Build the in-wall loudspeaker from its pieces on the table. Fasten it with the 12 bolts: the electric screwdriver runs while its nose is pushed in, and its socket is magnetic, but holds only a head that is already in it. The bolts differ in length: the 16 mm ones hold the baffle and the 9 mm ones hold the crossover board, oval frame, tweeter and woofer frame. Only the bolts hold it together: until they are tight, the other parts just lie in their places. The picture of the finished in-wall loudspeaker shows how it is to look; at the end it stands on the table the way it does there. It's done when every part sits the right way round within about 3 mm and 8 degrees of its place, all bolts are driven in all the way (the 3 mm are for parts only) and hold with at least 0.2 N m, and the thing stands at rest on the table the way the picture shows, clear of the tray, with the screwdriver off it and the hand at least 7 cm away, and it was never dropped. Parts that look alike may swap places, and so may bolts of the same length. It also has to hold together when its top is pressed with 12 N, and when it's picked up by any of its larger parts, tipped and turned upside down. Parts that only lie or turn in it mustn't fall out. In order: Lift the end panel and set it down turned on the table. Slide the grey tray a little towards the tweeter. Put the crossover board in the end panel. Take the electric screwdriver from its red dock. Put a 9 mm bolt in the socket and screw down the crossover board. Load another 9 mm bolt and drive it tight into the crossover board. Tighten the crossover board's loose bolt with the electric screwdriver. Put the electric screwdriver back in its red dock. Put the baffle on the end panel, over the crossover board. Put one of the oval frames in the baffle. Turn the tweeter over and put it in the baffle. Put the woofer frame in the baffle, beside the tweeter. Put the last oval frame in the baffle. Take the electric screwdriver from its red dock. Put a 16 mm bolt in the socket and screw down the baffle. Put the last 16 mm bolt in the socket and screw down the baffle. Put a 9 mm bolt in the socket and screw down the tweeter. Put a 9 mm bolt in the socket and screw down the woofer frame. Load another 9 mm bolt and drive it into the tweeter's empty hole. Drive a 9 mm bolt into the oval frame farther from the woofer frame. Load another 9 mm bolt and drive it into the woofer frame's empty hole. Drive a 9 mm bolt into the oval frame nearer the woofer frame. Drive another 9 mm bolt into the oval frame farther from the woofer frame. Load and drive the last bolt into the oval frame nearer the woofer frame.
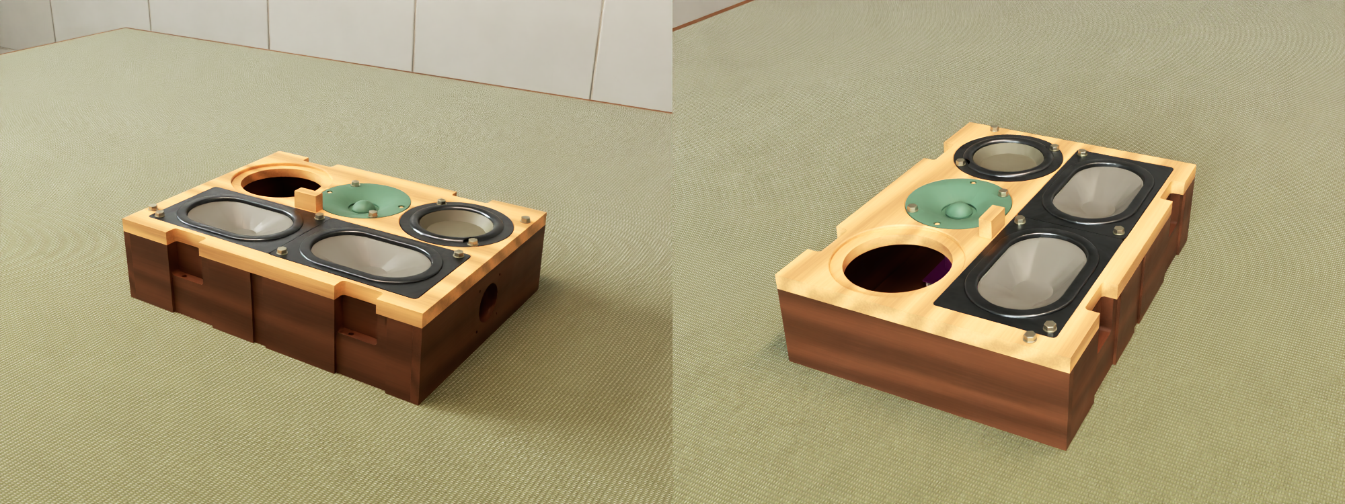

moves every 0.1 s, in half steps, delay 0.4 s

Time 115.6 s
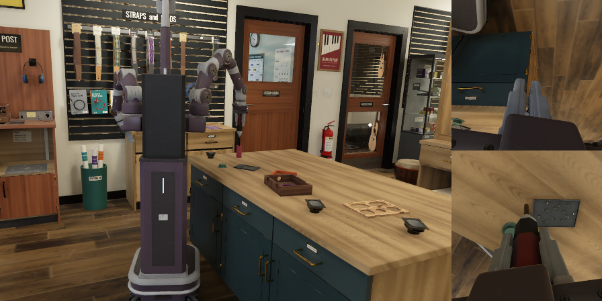C511 R525576843500600499595499469032e495468802 L341613864542590507484500599008e337504823

B494498483
B488495467
B481493450
R504494486503500501500 B476491440
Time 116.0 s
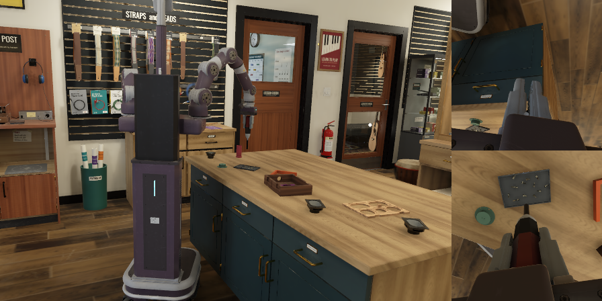C511 R536576813500600500589500454032e501468783 L359612863543591501499500600008e347504825

B475491438
B478492444
B483493456
B491496474
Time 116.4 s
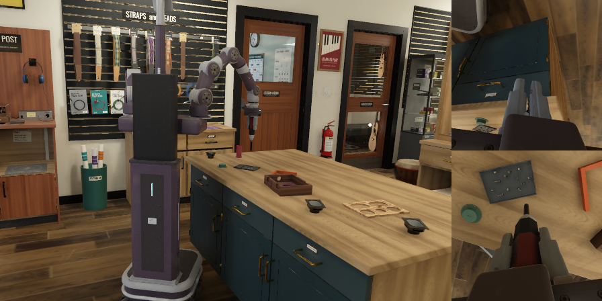C511 R544576799500600499585499447032e505468770 L371613865543590496508500600008e356504826

R496496506 B496497486
B496494482
B492488465
B488483449
